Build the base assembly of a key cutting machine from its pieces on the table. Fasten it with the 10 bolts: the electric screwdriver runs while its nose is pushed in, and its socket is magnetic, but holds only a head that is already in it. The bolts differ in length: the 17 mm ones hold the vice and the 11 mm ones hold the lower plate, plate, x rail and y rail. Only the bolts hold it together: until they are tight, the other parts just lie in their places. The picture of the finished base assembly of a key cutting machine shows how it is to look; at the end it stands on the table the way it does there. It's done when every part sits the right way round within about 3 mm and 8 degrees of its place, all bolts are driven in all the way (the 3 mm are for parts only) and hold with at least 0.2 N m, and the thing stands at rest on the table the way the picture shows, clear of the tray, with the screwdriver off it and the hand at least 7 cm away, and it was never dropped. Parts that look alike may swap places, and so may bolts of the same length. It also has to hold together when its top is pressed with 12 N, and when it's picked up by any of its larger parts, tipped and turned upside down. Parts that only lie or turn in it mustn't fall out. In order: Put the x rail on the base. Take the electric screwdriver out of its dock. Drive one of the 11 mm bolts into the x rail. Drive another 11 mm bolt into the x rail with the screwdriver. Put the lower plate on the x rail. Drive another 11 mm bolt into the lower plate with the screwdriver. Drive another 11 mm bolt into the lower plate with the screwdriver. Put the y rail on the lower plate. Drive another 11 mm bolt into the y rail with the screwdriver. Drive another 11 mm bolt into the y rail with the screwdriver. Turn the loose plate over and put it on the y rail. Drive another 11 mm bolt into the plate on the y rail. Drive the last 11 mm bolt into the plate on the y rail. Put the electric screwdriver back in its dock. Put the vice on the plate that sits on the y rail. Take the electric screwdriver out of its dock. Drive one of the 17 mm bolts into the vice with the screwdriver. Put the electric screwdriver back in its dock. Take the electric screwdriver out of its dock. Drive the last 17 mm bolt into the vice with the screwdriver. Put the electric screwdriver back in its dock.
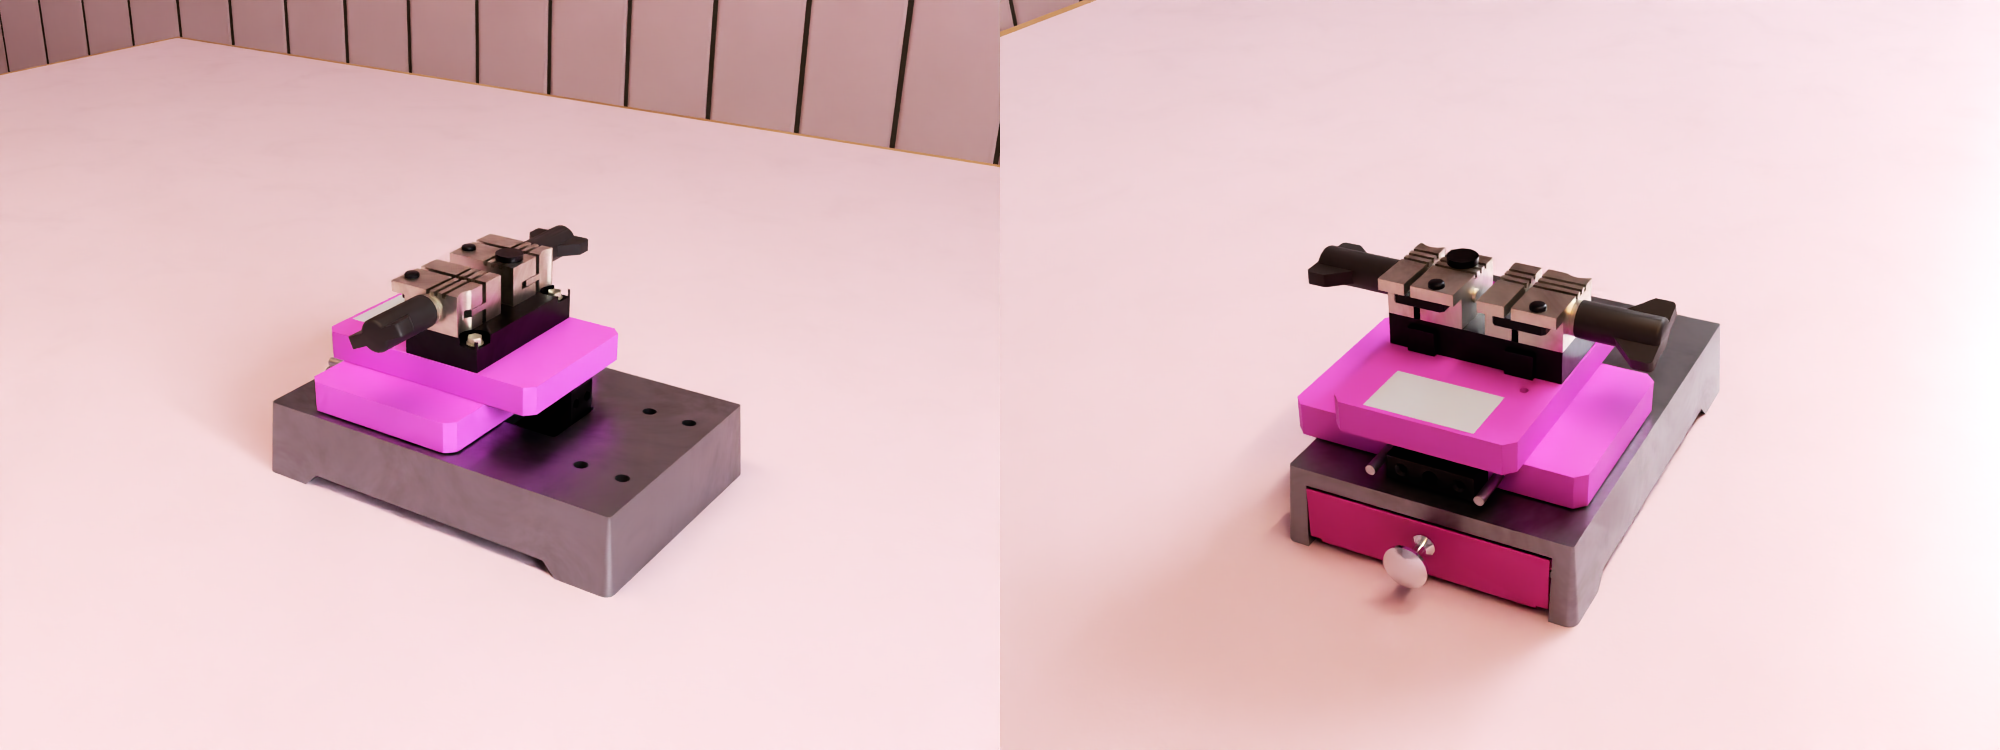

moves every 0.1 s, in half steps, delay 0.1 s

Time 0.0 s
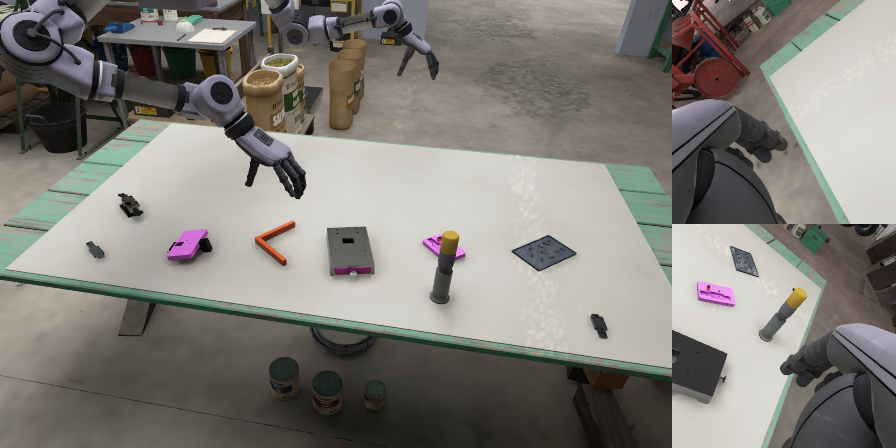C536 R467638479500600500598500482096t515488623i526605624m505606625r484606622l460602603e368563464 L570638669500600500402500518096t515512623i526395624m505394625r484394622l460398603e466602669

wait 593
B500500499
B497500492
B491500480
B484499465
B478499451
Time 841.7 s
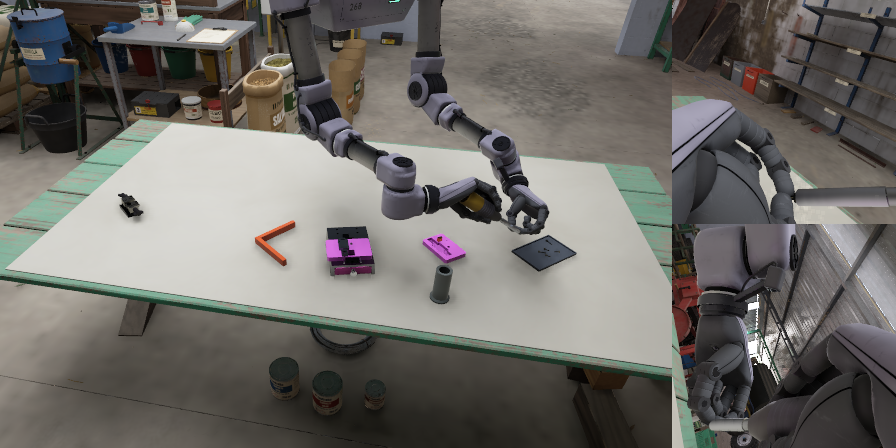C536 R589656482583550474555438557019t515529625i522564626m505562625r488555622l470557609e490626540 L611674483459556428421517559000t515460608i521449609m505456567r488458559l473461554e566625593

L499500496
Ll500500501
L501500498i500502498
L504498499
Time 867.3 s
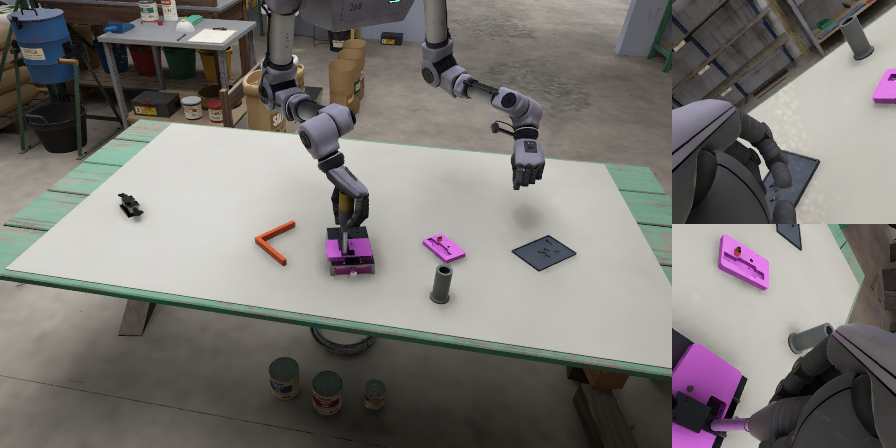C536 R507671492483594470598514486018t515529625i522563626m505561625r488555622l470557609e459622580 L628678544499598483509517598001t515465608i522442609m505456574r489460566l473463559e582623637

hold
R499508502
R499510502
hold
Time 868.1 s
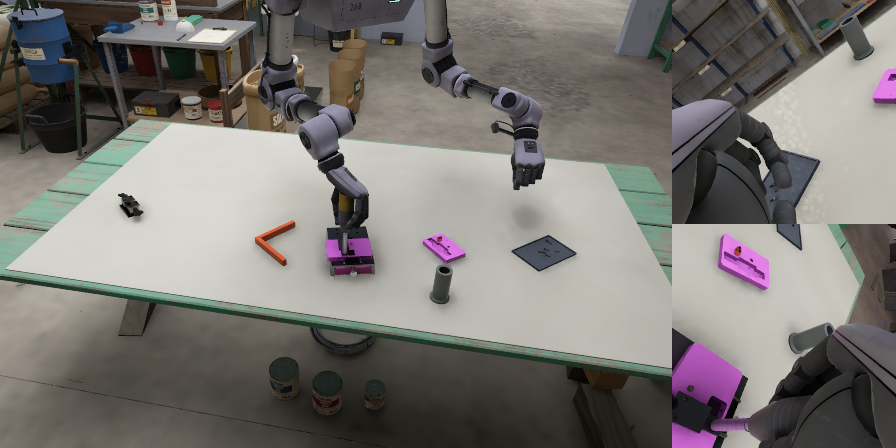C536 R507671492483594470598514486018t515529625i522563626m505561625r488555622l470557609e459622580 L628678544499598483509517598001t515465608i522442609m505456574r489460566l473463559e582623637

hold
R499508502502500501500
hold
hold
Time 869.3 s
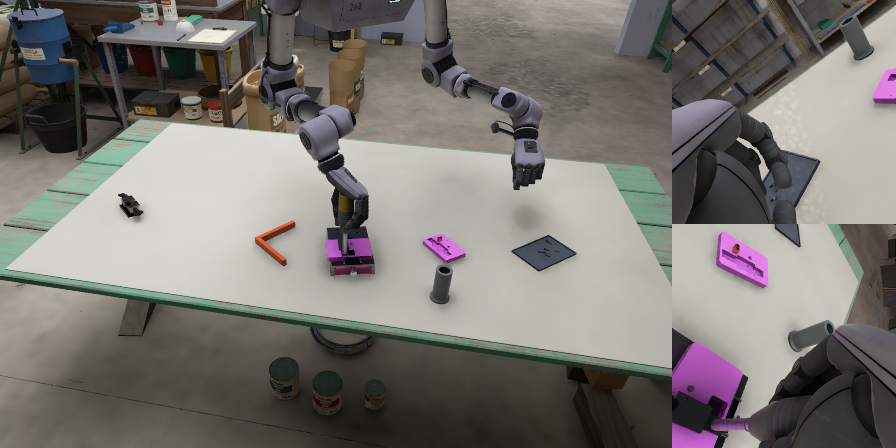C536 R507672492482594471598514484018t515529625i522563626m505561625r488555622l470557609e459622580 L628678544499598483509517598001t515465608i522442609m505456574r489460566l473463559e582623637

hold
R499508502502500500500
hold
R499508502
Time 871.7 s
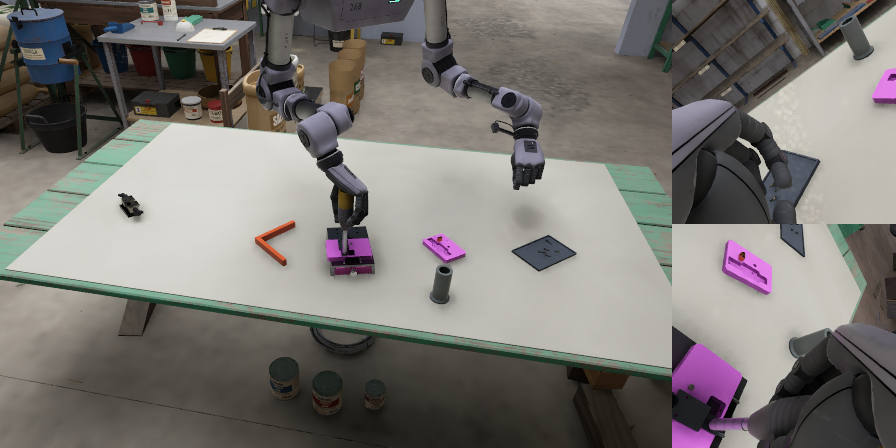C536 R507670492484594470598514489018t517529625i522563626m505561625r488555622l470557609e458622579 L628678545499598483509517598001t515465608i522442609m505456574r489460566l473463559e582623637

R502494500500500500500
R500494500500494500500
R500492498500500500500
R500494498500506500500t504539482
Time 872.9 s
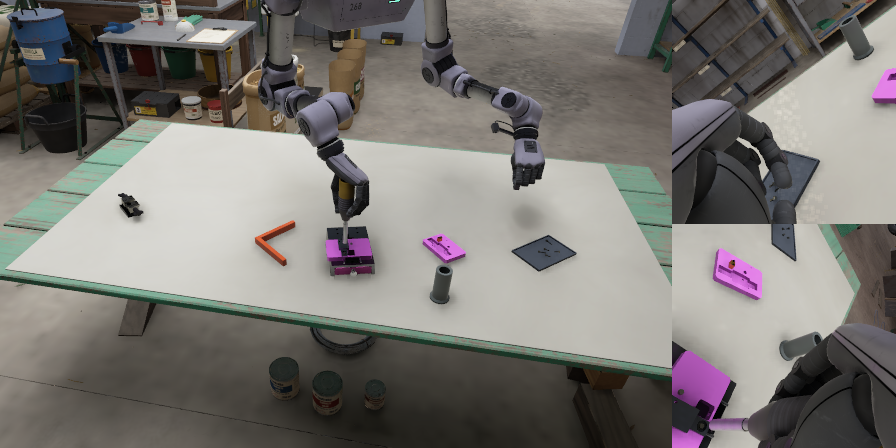C536 R507662492484594470598514488018t516529625i522563626m505561625r488555622l470557609e459623579 L628678545499598483509517598001t515465608i522442609m505456574r489460566l473463559e582623637

hold
R500496500
hold
hold
hold
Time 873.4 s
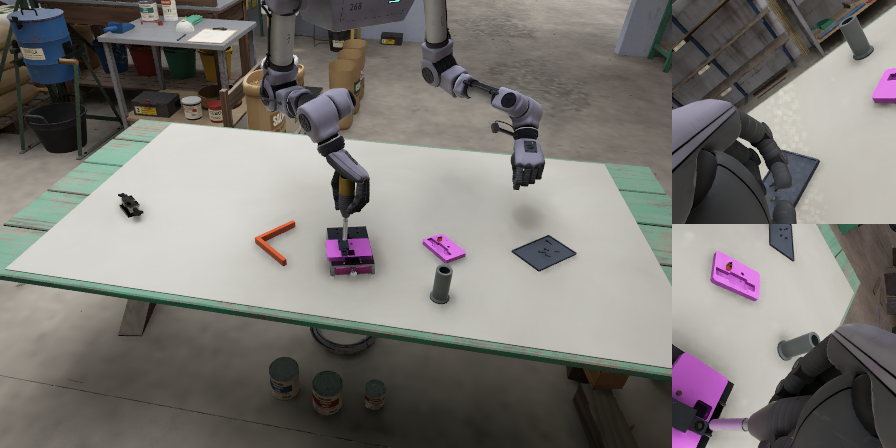C536 R507661492483594471598514488018t516529625i522563626m505561625r488555622l470557609e460623578 L628678545499598483509517598001t515465608i522442609m505456574r489460566l473463559e582623637

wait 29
Rt504539482
hold
hold
hold
hold
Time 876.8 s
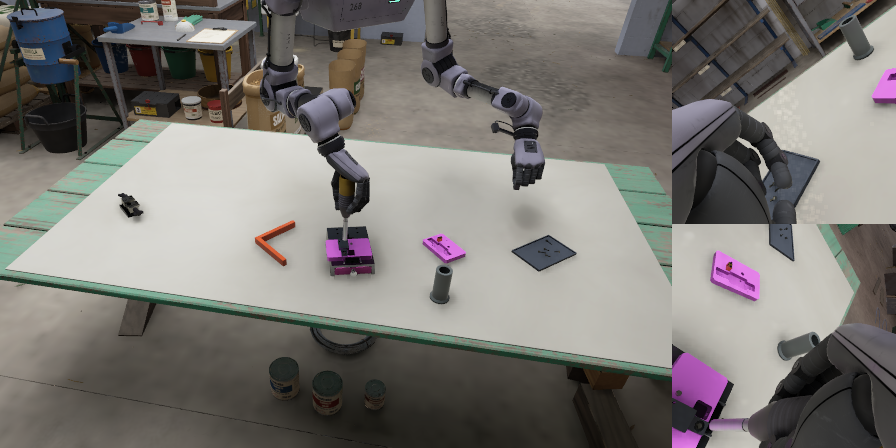C536 R507661492483594471598514488018t515529625i522563626m505561625r488555622l470557609e460623578 L628678545499598483509517598001t515465608i522442609m505456574r489460566l473463559e582623637

Rt505539482
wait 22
Rt506539482
hold
hold
hold
hold
hold
Rt505539482
hold
hold
hold
hold
hold
hold
hold
hold
hold
hold
hold
hold
hold
hold
hold
hold
hold
Rt504539482
hold
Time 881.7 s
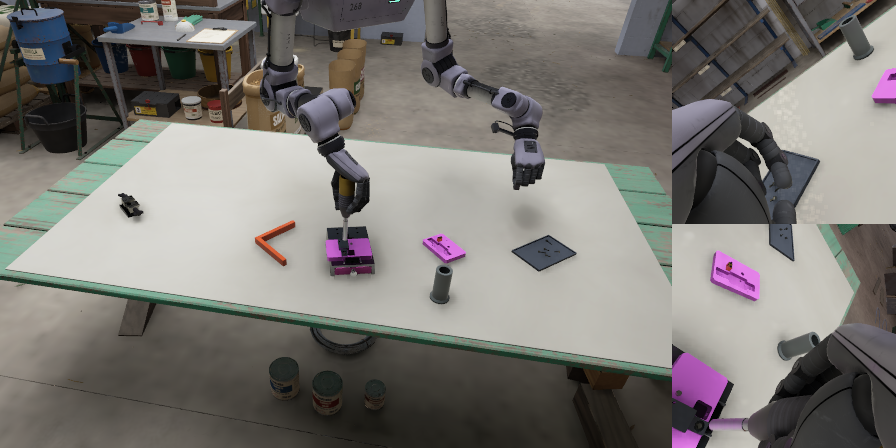C536 R507661492483594471598514488018t516529625i522563626m505561625r488555622l470557609e460623578 L628678545499598483509517598001t515465608i522442609m505456574r489460566l473463559e582623637

hold
Rt505539482
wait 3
Lt500501500
R506496499500496498500 L503504493t500502500i500498500
R515492494499492496500 L507508484502498500500
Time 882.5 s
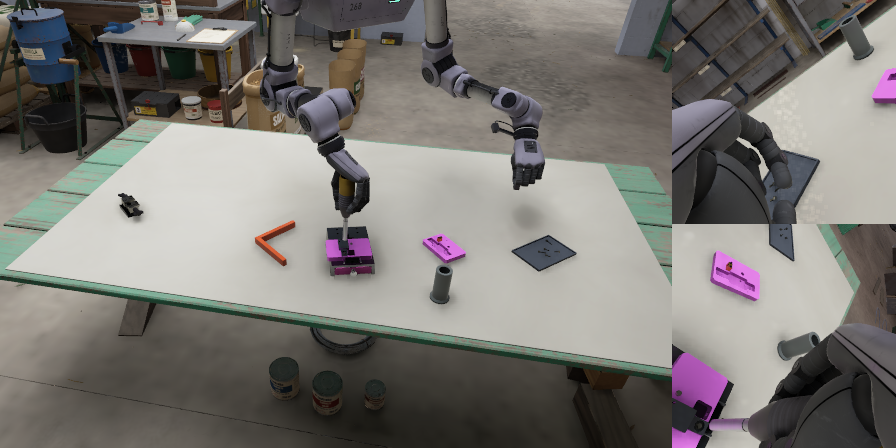C536 R507661492483594471598514488018t515529625i522563626m505561625r488555622l470557609e460623578 L628678545499598483509517598001t515465608i522442609m505456574r489460566l473463559e582623637

R534486488500484492500 L513516468504494501500
R556482485501476485500 L519526450506490501500
R570478482499468480500 L523534433510488500500
R577474478499462478500 L528540424512488499500
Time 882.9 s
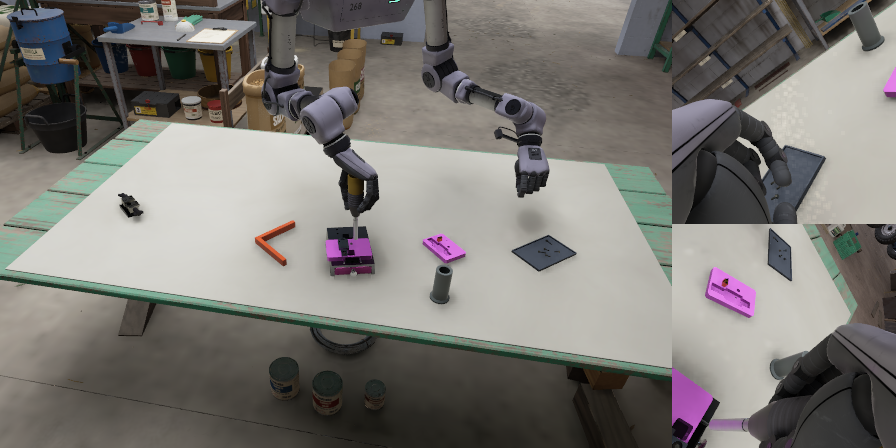C536 R514659490492595470600508499018t515529625i522563626m505561625r488555622l470557609e463625574 L631682538499599485505515599004t515467608i522440609m505456574r489460566l473463559e581626628

R580472475497460476500 L531542421512486499500
R585472476495460477500 L537544422512486499500
R579474480493462477500 L535542428510486500500
R576476480491466478500 L529538432510488498500
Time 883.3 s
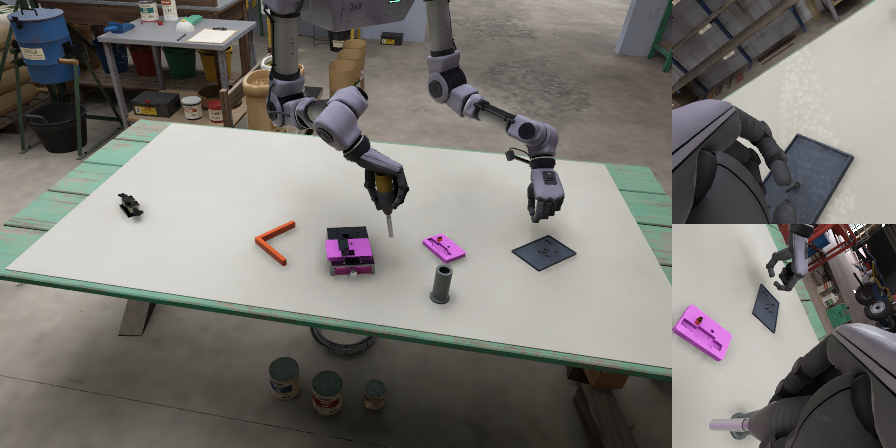C536 R532653486516594468596493528018t515529625i522563626m505561625r488555622l470557609e468628561 L637691522499600494495506600004t515467608i522440609m505456574r489460566l473463559e583625604

R556480483492474483500 L520528446508490498500
R537486489495482489500 L514518464
R519492495497490495500 L508510482503496497500
L503504495501498498500
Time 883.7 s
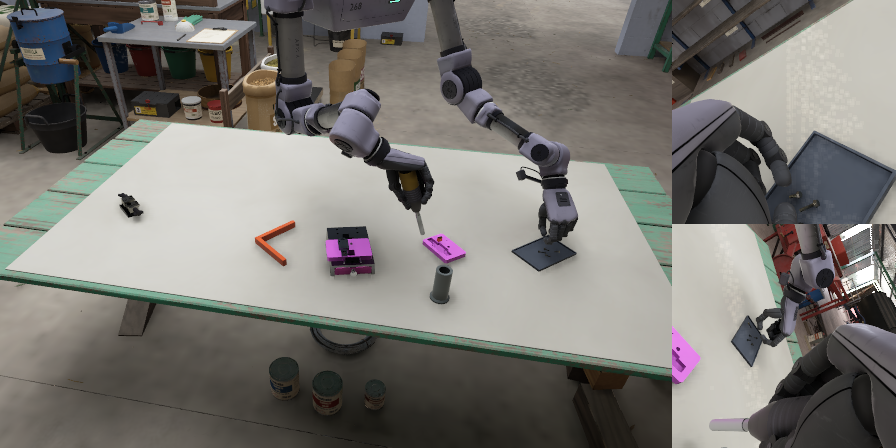C536 R546649482534589468587484547018t515529625i522563626m505561625r488555622l470557609e474628552 L642698511499600499488500599004t515467608i522440609m505456574r489460566l473463559e589619587

R502498500500498498500
R500498500
hold
Rt506539482
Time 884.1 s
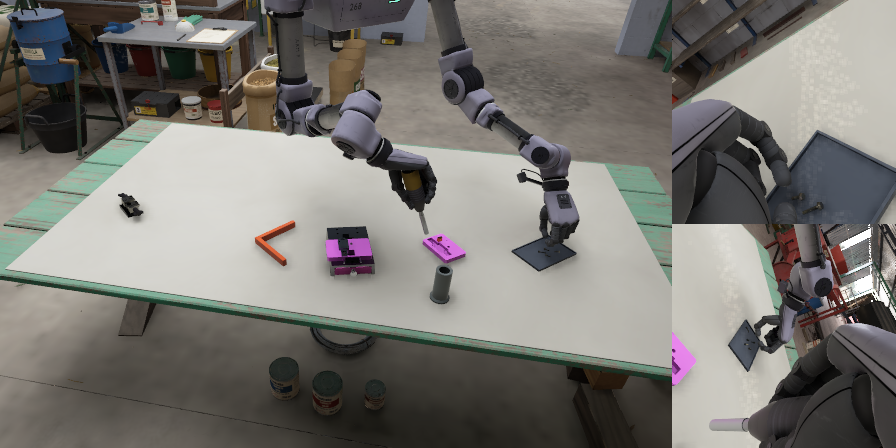C536 R547649482536588468586483549018t515529625i522563626m505561625r488555622l470557609e474628551 L643698510500600500488500599004t515467608i522440609m505456574r489460566l473463559e589619586

hold
hold
L500500498
hold
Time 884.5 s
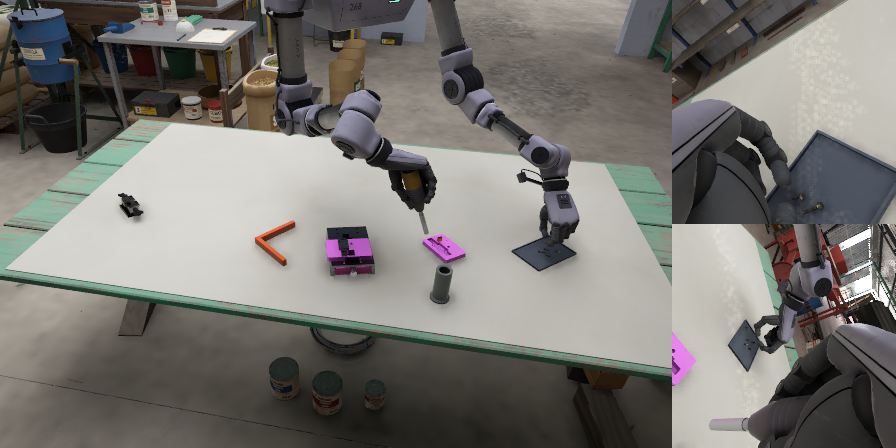C536 R547649482536588468586483549018t516529625i522563626m505561625r488555622l470557609e474628551 L643698510500600500488500599004t515467608i522440609m505456574r489460566l473463559e589619586

hold
hold
hold
Rt505539482
hold
hold
hold
hold
hold
hold
L500500500
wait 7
Ri498473488
hold
hold
hold
Rt504539482
hold
hold
Rt505539482
hold
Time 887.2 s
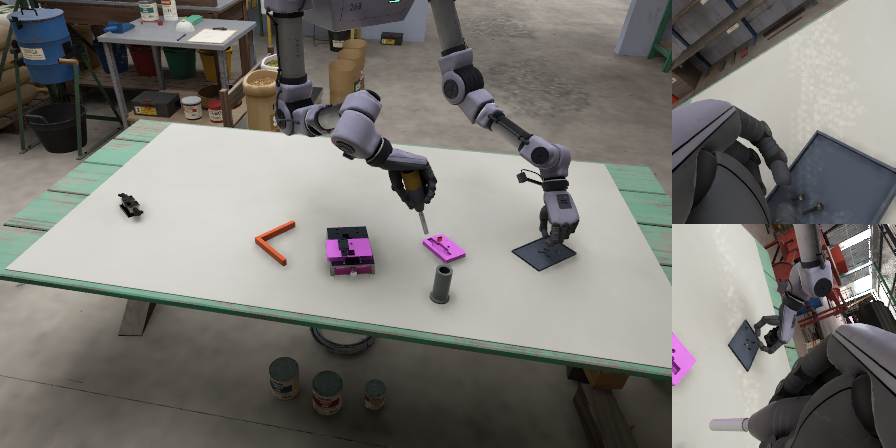C536 R547649482536588468586483549018t515529625i522563626m505561625r488555622l470557609e474628551 L643698510500600500488500599004t515467608i522440609m505456574r489460566l473463559e589619586

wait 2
L500504500
L498512499
L495520497
L493526496500502500500
L493528496
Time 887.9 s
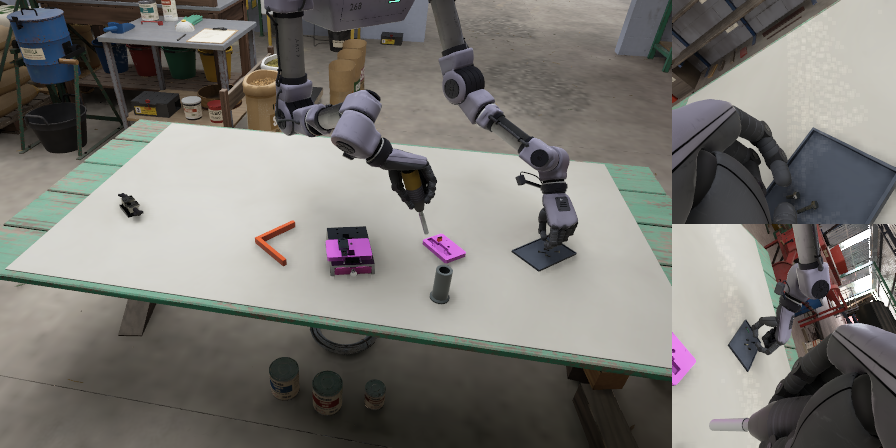C536 R547649482536588468586483549018t515529625i522563626m505561625r488555622l470557609e474628551 L642701510500600500488500599004t515467608i522440609m505456574r489460566l473463559e589618584

L493528497
L496524499
L500516498
L502510500
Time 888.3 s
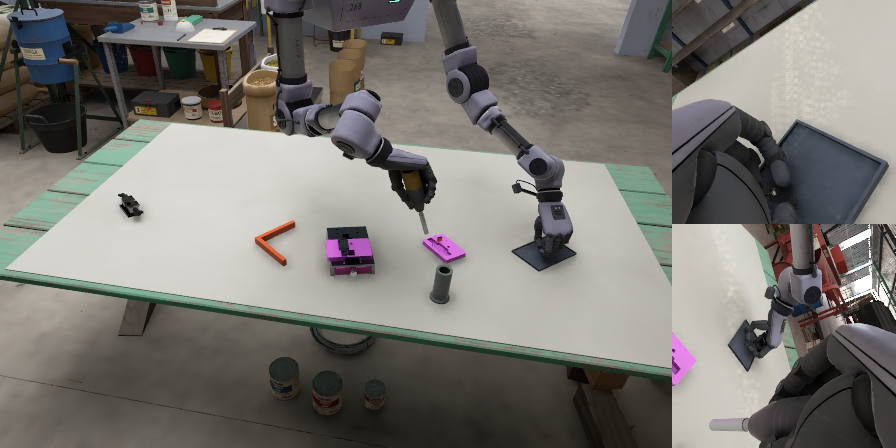C536 R547649482536588468586483549018t515529625i522563626m505561625r488555622l470557609e474628551 L641707509500600500489500599004t515467608i522440609m505456574r489460566l473463559e591616581

L502506500
R500498500 L500504500
hold
hold
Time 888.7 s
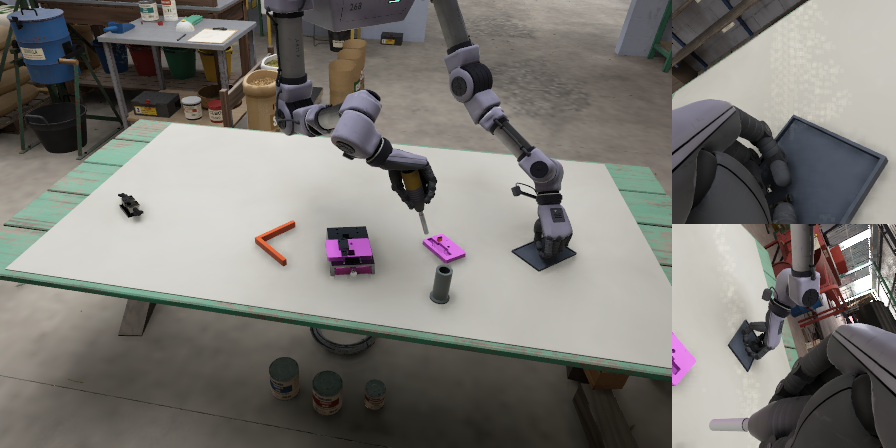C536 R547649482536588468586483549018t515529625i522563626m505561625r488555622l470557609e474628551 L641708509500600500488500599004t515467608i522440609m505456574r489460566l473463559e592615579

hold
hold
L500500500
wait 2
L500502500
hold
Rt506539482 L500504500t500497500i500502500
L500502500t500495500i499505500
hold
Li499504500
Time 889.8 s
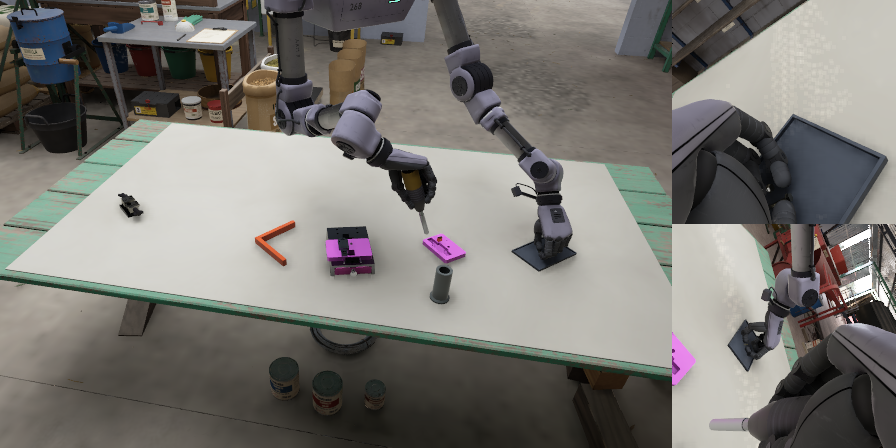C536 R547649482536588468586483549018t516529625i522563626m505561625r488555622l470557609e474628551 L641709509500600500488500599001t515465608i522442609m505456574r489460566l473463559e593614579

Lt500498501i499504501
Rt505539482 Lt500498501i500500501
Lt500500499i500501499r500500499
Lt501498498i500502498m500500497r500500497l500500498
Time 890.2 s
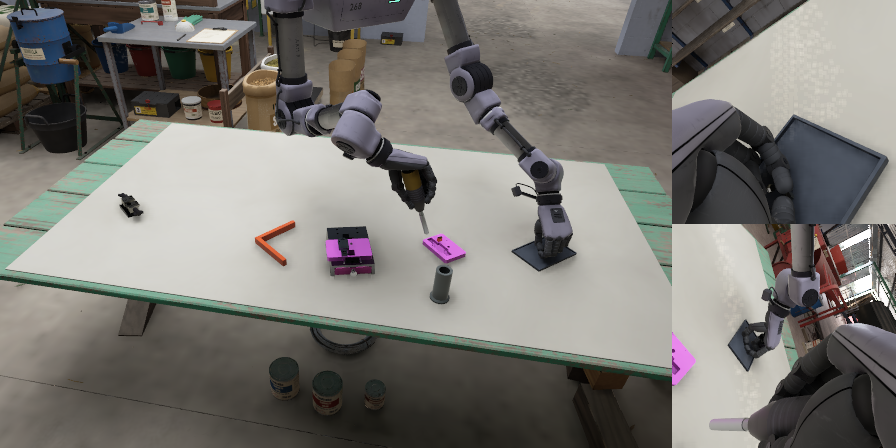C536 R547649482536588468586483549018t516529625i522563626m505561625r488555622l470557609e474628551 L641708509500600500488500599000t515462608i521446610m505456574r489460566l473463559e593614579

Li500503498
Lt501497499i500504499m500500497r500500497l500500497
Lm500500497r500500497
Lm500500497r500500497l500500498
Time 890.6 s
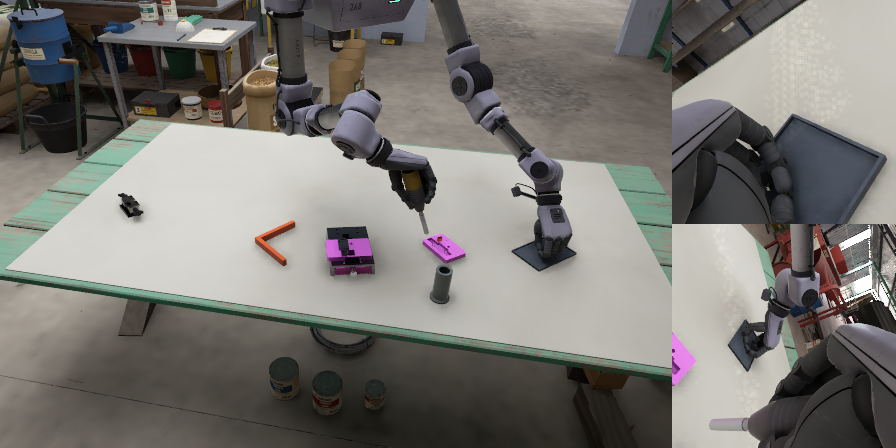C536 R547649482536588468586483549018t516529625i522563626m505561625r488555622l470557609e474628551 L641709509500600500488500599000t516462607i521447608m505456571r489460563l473463557e593614579

Lm500500497r500500497l500500498
Lt500498500i500503499m500500497r500499497l500500498
Lm500500497l500500498
Ll500499498
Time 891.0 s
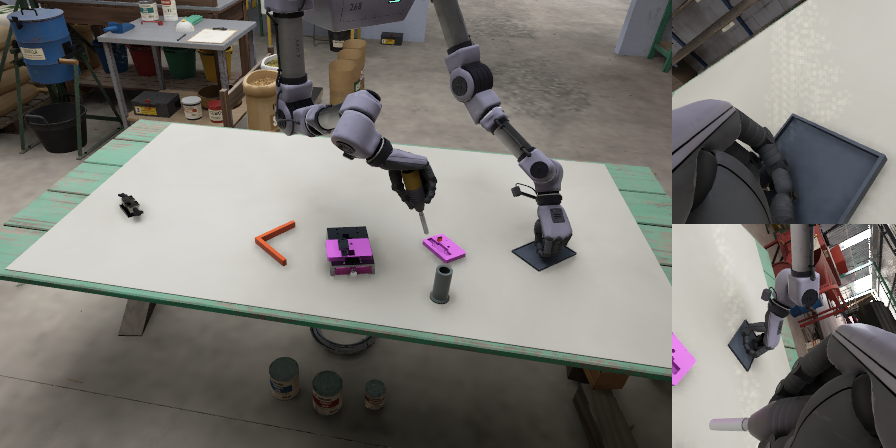C536 R547649482536588468586483549018t516529625i522563626m505561625r488555622l470557609e474628551 L641709509500600500488500599000t516460607i521448609m505456567r489460559l473463555e593614579

Lt501497499m500499498r500499499
hold
Li500503498r500499499l500499499
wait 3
Rt504539482
hold
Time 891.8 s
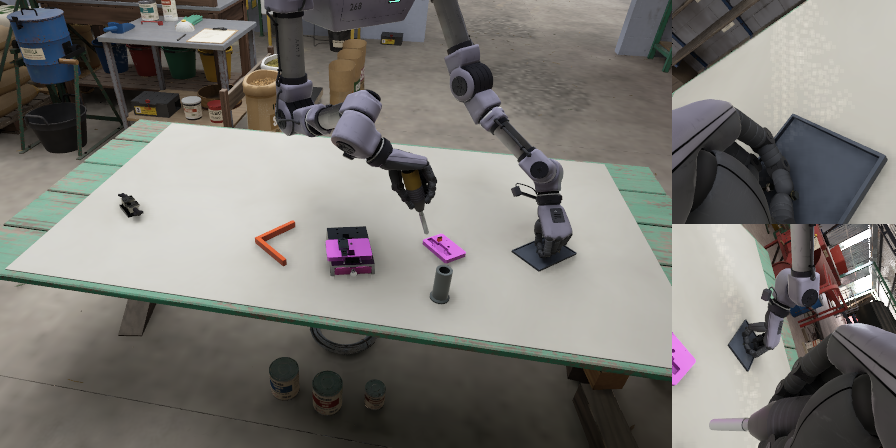C536 R547649482536588468586483549018t516529625i522563626m505561625r488555622l470557609e474628551 L641709509500600500488500599000t515460607i521449609m505455564r488458557l472461552e593614579

hold
Rt505539482
hold
hold
L498500500
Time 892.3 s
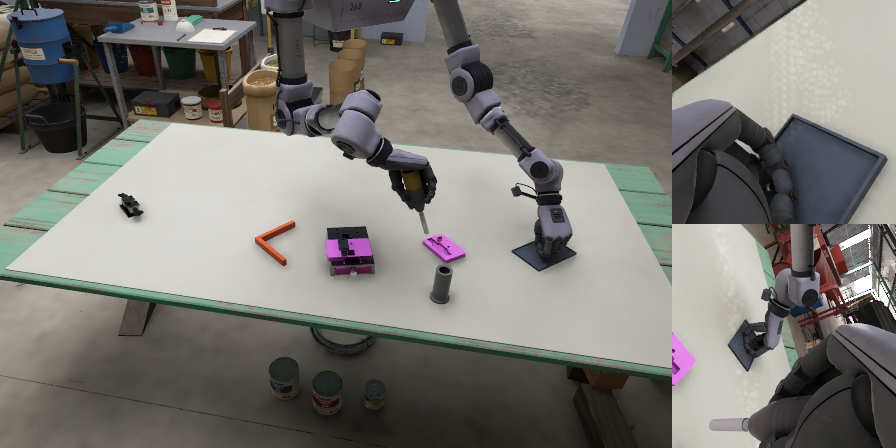C536 R547649482536588468586483549018t515529625i522563626m505561625r488555622l470557609e474628551 L641709509500600500488500599000t515460607i521449609m505455564r488458557l472461552e593614579

L496496501
L490496502500502500500
L484496502
L481496496
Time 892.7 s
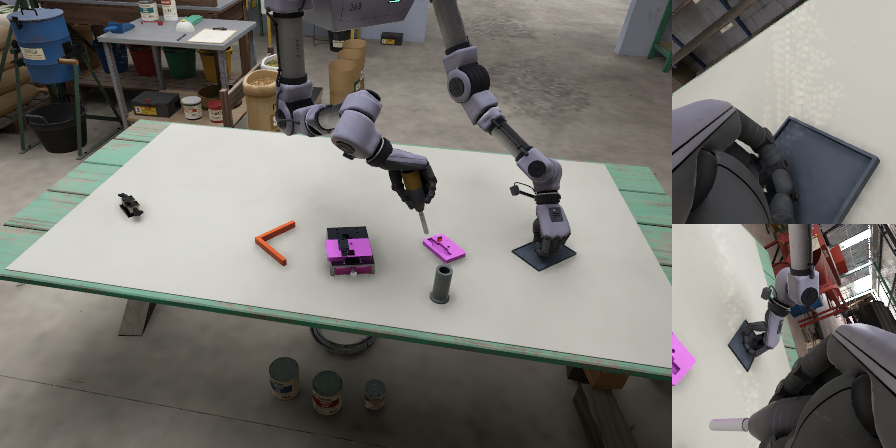C536 R547649482536588468586483549018t515529625i522563626m505561625r488555622l470557609e474628551 L640708510500600500489500599000t516460607i521449609m505455564r488458557l472461552e591616580

L478500495
L479500490
L481502488
L487502489
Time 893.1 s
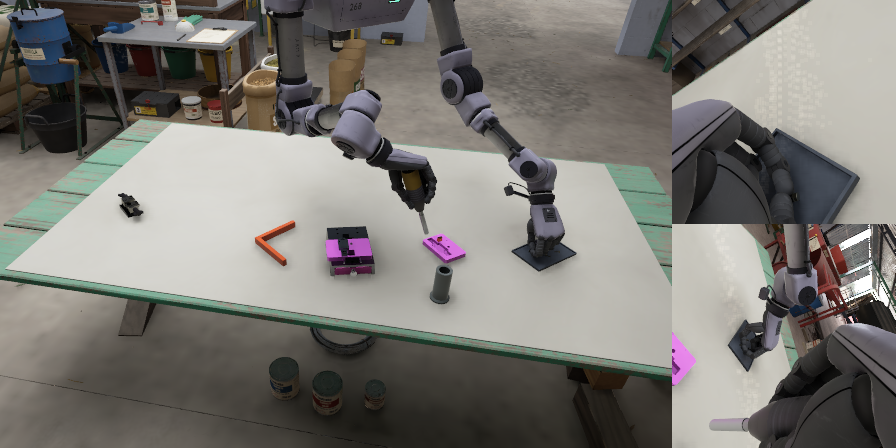C536 R547649482536588468586483549018t515529625i522563626m505561625r488555622l470557609e474628551 L635708508500600500489500599000t516460607i521449609m505455564r488458557l472461552e587618582

L495504495
hold
hold
Lt501498500
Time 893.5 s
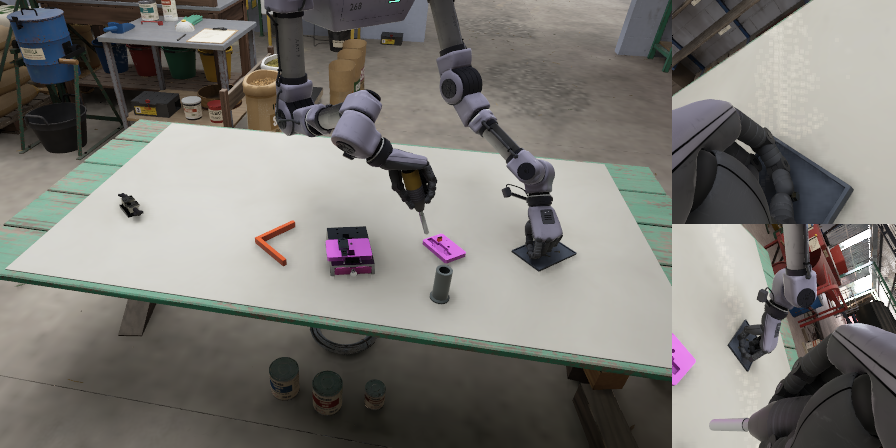C536 R547649482536588468586483549018t515529625i522563626m505561625r488555622l470557609e474628551 L634708507500600500489500599000t516460607i521449609m505455564r488458557l472461552e586617581

hold
hold
hold
hold
Lt500499500i500501500
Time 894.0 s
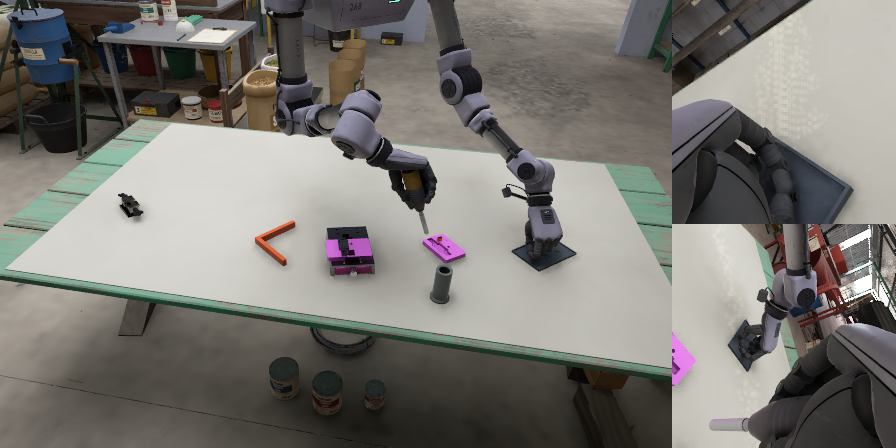C536 R547649482536588468586483549018t515529625i522563626m505561625r488555622l470557609e474628551 L634708507500600500489500599000t516460607i521449609m505455564r488458557l472461552e586617581

Lt500501500i500499500
hold
Lt500502500i500499500
Li500499500
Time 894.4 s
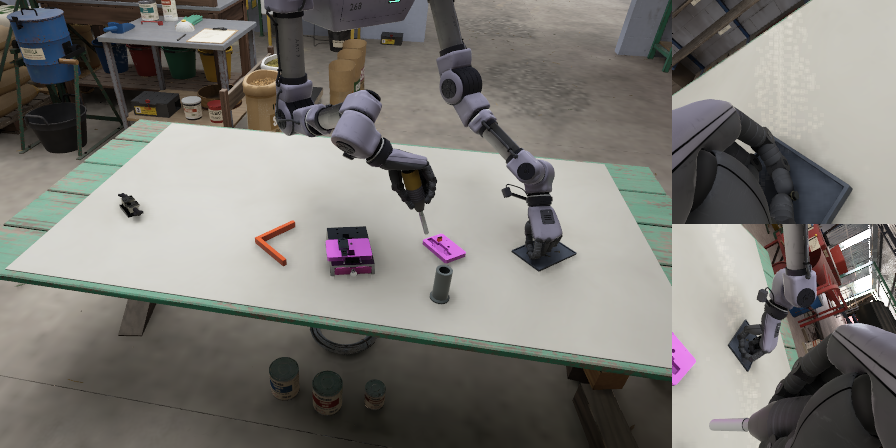C536 R547649482536588468586483549018t515529625i522563626m505561625r488555622l470557609e474628551 L634709508500600500489500599000t515461607i521448609m505455564r488458557l472461552e586617581

Lt500503500i500497500
Rt506539482 Lt500505500i501493500m500501502r500501502l500501502
Lm500501505r500501505l500501504
Lt500503501m500501507r500501505l500501505
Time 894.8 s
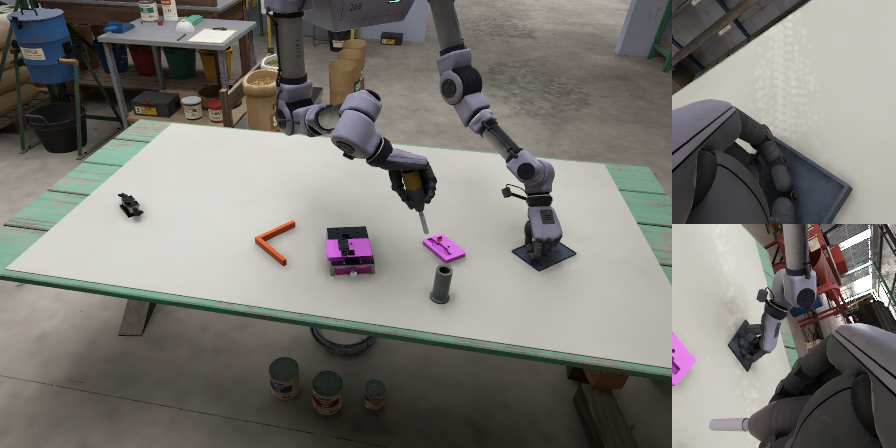C536 R547649482536588468586483549018t516529625i522563626m505561625r488555622l470557609e474628551 L634709508500600500489500599000t515465607i522443609m505456565r488459558l473461553e586617581

Lm500500506r500501506l500501505
Lt500501501m500500505
Rt505539482
L500498500r500500501l500500501
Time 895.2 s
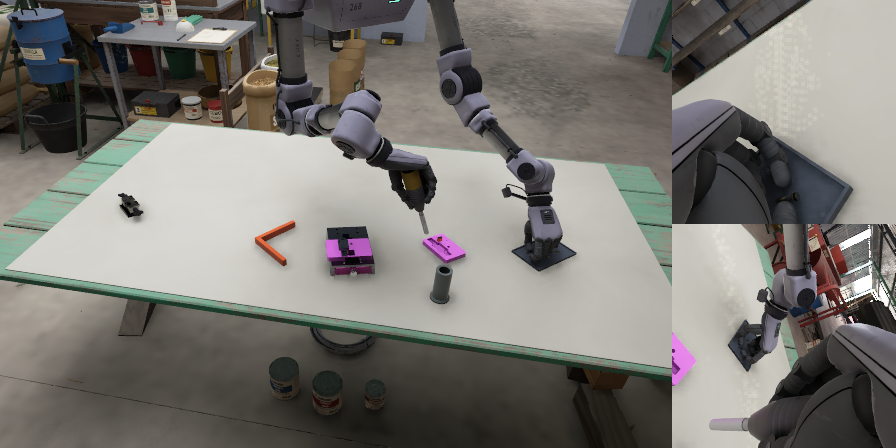C536 R547649482536588468586483549018t516529625i522563626m505561625r488555622l470557609e474628551 L634709507500600500489500599003t515467608i522440609m505456573r489460565l473463559e586617581

L502494500t500501500r500500501
L506486501
L511480504500498500500t500498500i500501501
L520476508t501498500i500501500
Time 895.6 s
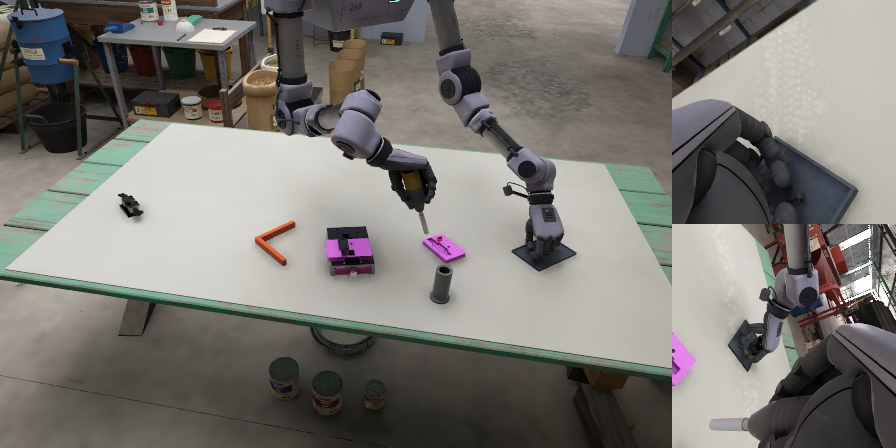C536 R547649482536588468586483549018t516529625i522563626m505561625r488555622l470557609e474628551 L635706508500600500489500599004t515467608i522440609m505456574r489460566l473463559e586618581

L529474510t501495498i500503498m500500497r500500498l500500498
L540476513500498500500t501496498i500504498r500500497
L544480514m500500497r500500497l500500497
L545482516m500500497r500500497
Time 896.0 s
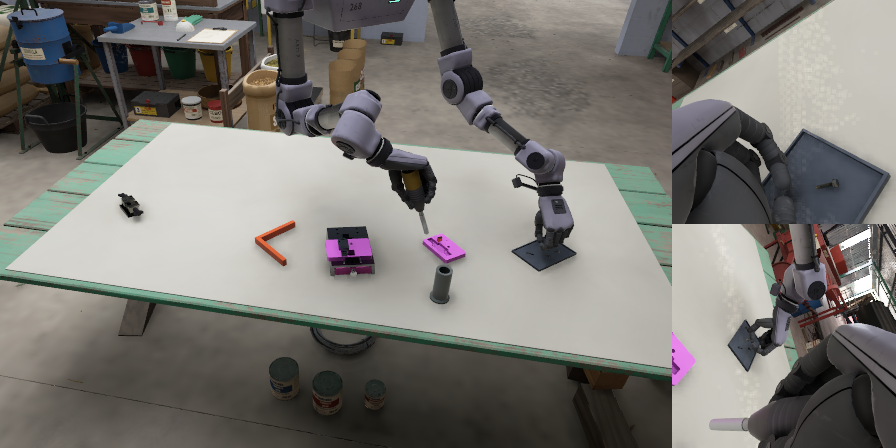C536 R547649482536588468586483549018t516529625i522563626m505561625r488555622l470557609e474628551 L642701510500600500488500599000t516463607i522444608m505456571r489460564l473463558e588619585

L536484514500498500500t499503502i500497502m500500503r500500503l500500502
L527488510i500497502
L515492505
L508496500
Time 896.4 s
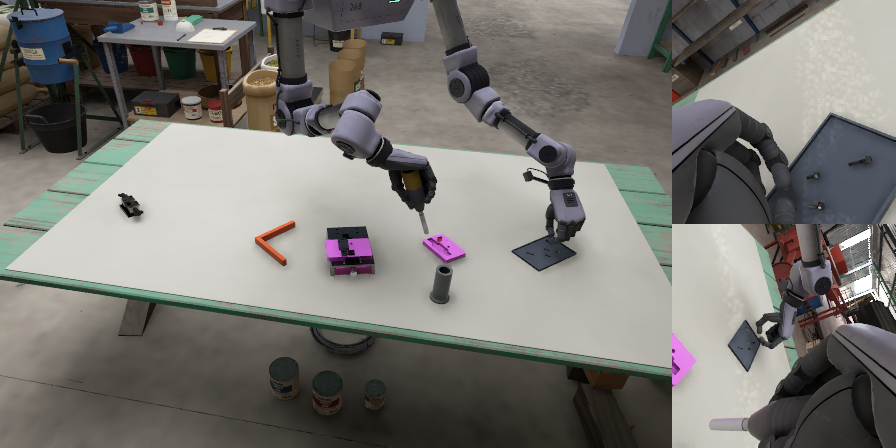C536 R547649482536588468586483549018t516529625i522563626m505561625r488555622l470557609e474628551 L649698513500600500487500599000t516465608i522442609m505456573r489460566l473463559e593618586

Rt504539482
hold
hold
hold
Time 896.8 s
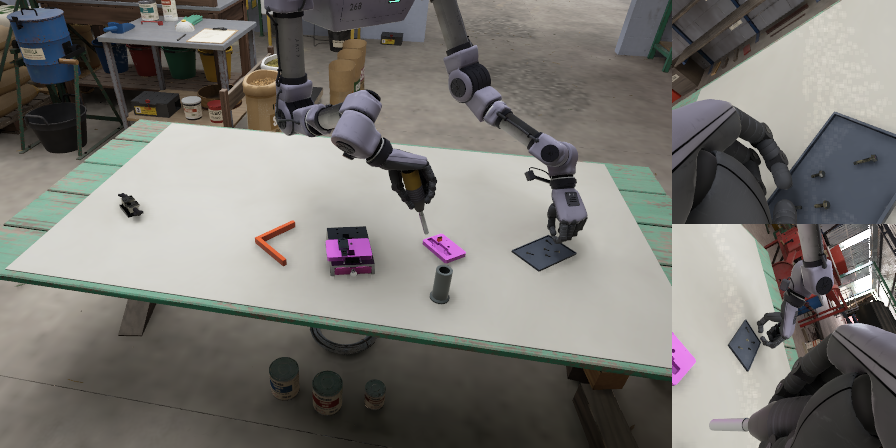C536 R547649482536588468586483549018t515529625i522563626m505561625r488555622l470557609e474628551 L649698513500600500487500599001t516465608i522442610m505456574r489460566l473463559e594617586

Rt505539482
L500500500
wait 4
Rm499489495
Rm499489495
Rm499489495
Rm499489495
Rm499489495
Rm499489495
Rm499489495
Rm499489495
Rm499489495
Rm499489495
Rm499489495
Rm499489495
Rm499489495
Rm499489495
Rm499489495
Rm499489495
Rm499489495
Rm499489495
Rm499489495
Rt506539482m499489495
Rm499489495
Rm499489495
hold
Rt505539482
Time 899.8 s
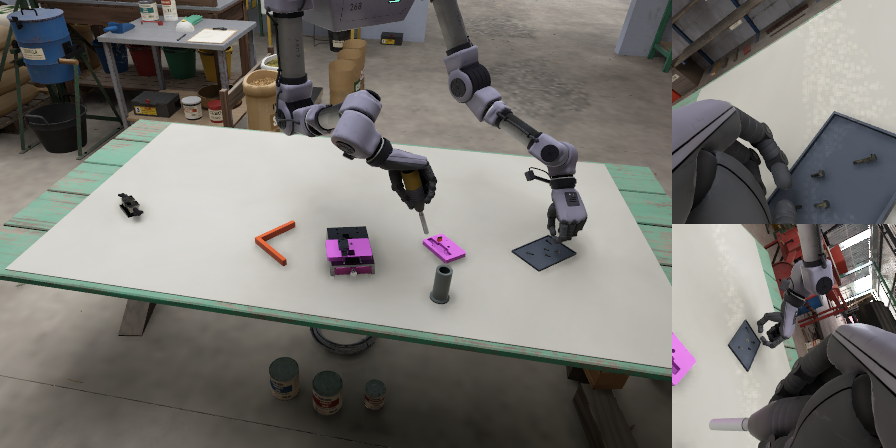C536 R547649482536588468586483549018t516529625i522563626m505561625r488555622l470557609e474628551 L649698513500600500487500599001t516465608i522442610m505456574r489460566l473463559e593617586

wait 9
Rt504539482
hold
hold
Rm499489495
Rm499489495
Rt505539482m499489495
Rm499489495
Rm499489495
Rm499489495
Rm499489495
Rm499489495
Rm499489495
Rm499489495
Rm499489495
Rm499489495
Rm499489495
Rm499489495
Rm499489495
Rm499489495
Rm499489495
Rm499489495
Rm499489495
Rm499489495
Rm499489495
Rm499489495
Rm499489495
Rm499489495
Rm499489495
Rm499489495
Rm499489495
Rm499489495
Rm499489495
Rm499489495
Rm499489495
Rm499489495
Rm499489495
Rm499489495
Rm499489495
Rm499489495
Rm499489495
Rm499489495
Rm499489495
Rm499489495
Rm499489495
Rm499489495
Rm499489495
Rm499489495
Rt506539482m499489495
Rm499489495
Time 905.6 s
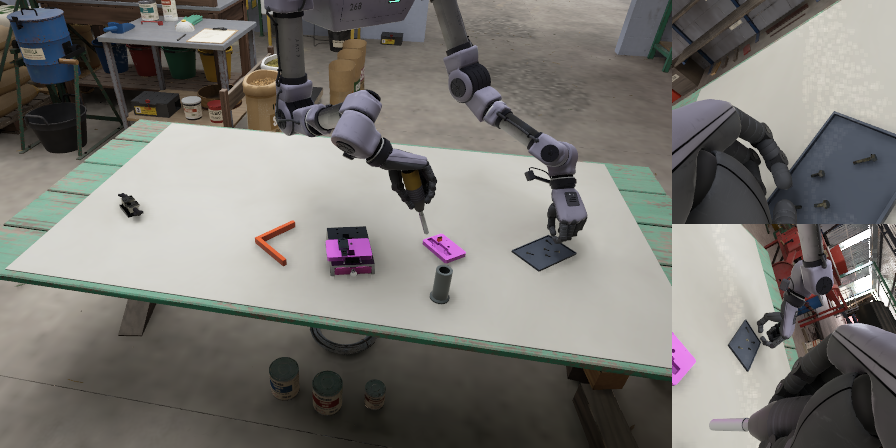C536 R547649482536588468586483549018t515529625i522563626m505561625r488555622l470557609e474628551 L649698513500600500487500599001t516465608i522442610m505456574r489460566l473463559e593617586

Rm499489495
hold
Rt505539482
Rm499490495
Rm499490495
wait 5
Rt504539482
hold
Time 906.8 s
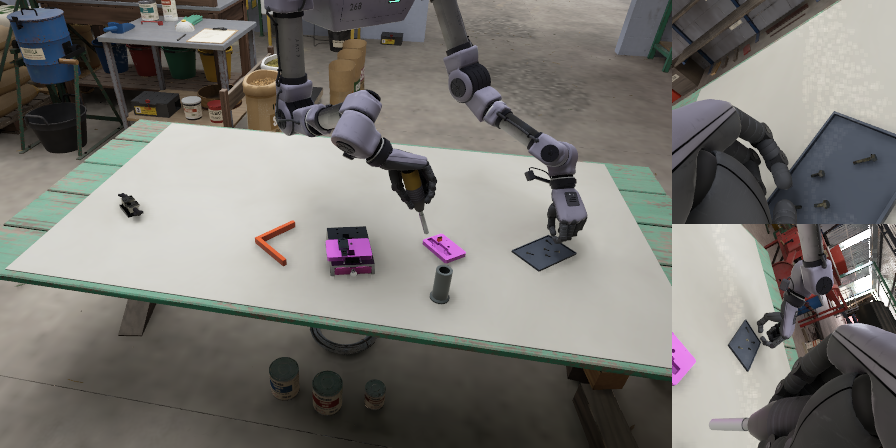C536 R547649482536588468586483549018t516529625i522563626m505561625r488555622l470557609e474628551 L649698513500600500487500599001t516465608i522442610m505456574r489460566l473463559e593617586

hold
Rm499489495
Rm499489495
Rm499489495
Rm499489495
Rm499489495
Rm499489495
Rm499489495
Rm499489495
Rm499489495
Rm499489495
Rm499489495
Rm499489495
Rm499489495
Rt505539482m499489495
Rm499489495
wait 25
Rm499490495
Rm499490495
hold
Rm499489495
Rm499489495
hold
Rm499490495
Rm499490495
hold
Rm499489495
Rm499489495
hold
Rm499490495
Rm499490495
hold
hold
hold
hold
hold
hold
Rt506539482
hold
Rm499490495 L500498500
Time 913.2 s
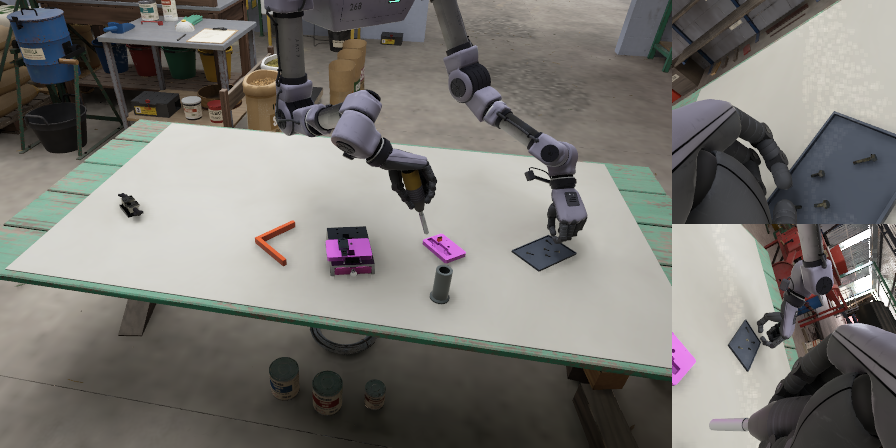C536 R547649482536588468586483549018t515529625i522563626m505561625r488555622l470557609e474628551 L649698513500600500487500599001t516465608i522442610m505456574r489460566l473463559e593617586

Rm499490495 L500494500
Rt505539482m499490495 L502488500
Rm499490495 L501486498
Rm499490495 L501486498
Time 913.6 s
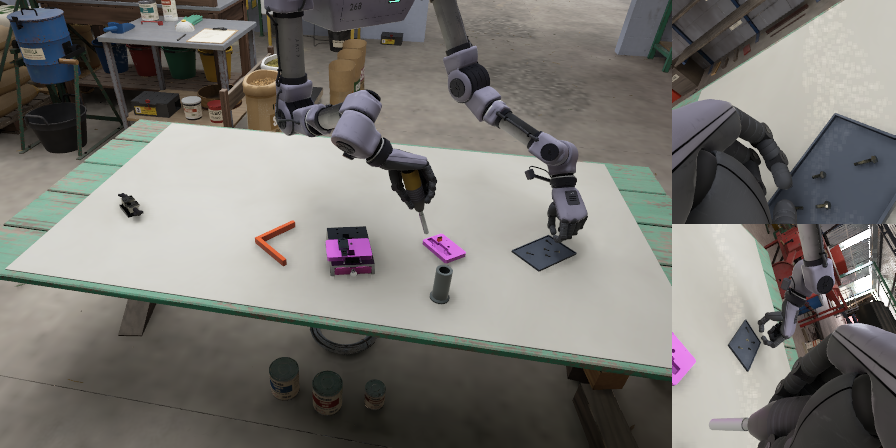C536 R547649482536588468586483549018t516529625i522563626m505561625r488555622l470557609e474628551 L649697513500600500487500599001t516465608i522442610m505456574r489460566l473463559e593618587

Rm499490495 L500486498
Rm499490495 L500490500
Rm499490495
Rm499490495
